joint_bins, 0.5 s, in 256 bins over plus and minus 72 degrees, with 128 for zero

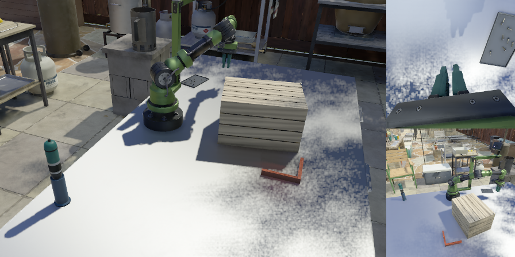R joints -39 58 67 76 -81 94 -19, 138 492 111, 1 0 -100, -100 -9 -1, 13. Camera 542 -1176 745, -28 81 -51, 94 34 3

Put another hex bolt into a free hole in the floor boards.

112 134 131 140 123 120 125 36
